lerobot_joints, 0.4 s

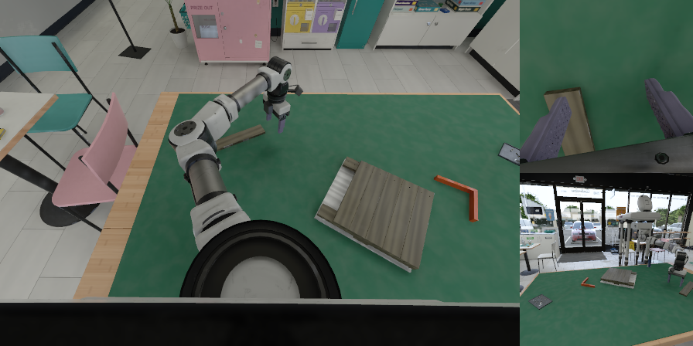R joints -33 78 84 75 103 93 16, 846 -55 87, 0 0 -100, -85 -53 1, 74. Torso joints 653. Base. Camera 239 0 670, 53 0 -85, 1 -100 0
{"j1.pos": -32.6, "j2.pos": 78.0, "j3.pos": 84.1, "j4.pos": 75.3, "j5.pos": 102.7, "j6.pos": 92.7, "j7.pos": 16.1, "grip.pos": 67, "t1.pos": 652.6, "forward.pos": 0.0, "left.pos": 0.0, "turn_left.pos": 0.0}

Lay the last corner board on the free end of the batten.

{"j1.pos": -32.9, "j2.pos": 79.0, "j3.pos": 84.6, "j4.pos": 64.2, "j5.pos": 102.4, "j6.pos": 90.0, "j7.pos": 31.6, "grip.pos": 66, "t1.pos": 652.6, "forward.pos": 0.0, "left.pos": -0.2, "turn_left.pos": 0.0}
